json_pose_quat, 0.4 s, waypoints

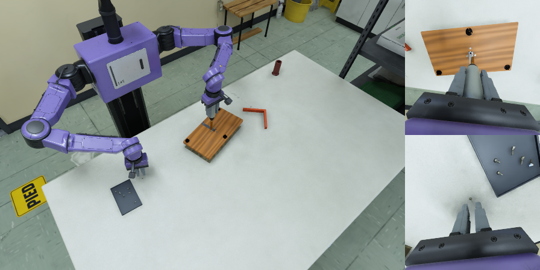R 460 -200 32, 0 0 -100, -45 -89 0, 16. L 481 214 185, 0 0 -100, -3 -100 0, 32. Base. Camera 1097 -345 1088, -47 38 -79, 63 78 0
{"right": {"position": [0.460, -0.200, 0.032], "rotation": [0.001, 0.973, -0.231, 0.000], "gripper": 0.016}, "left": {"position": [0.481, 0.214, 0.185], "rotation": [0.001, -1.000, 0.013, -0.002], "gripper": 0.032}, "base": [0.000, 0.000, 0.000]}

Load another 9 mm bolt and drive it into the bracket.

{"right": {"position": [0.461, -0.201, 0.031], "rotation": [-0.001, 0.972, -0.233, 0.001], "gripper": 0.013}, "left": {"position": [0.481, 0.214, 0.184], "rotation": [0.000, -1.000, 0.013, -0.001], "gripper": 0.000}}
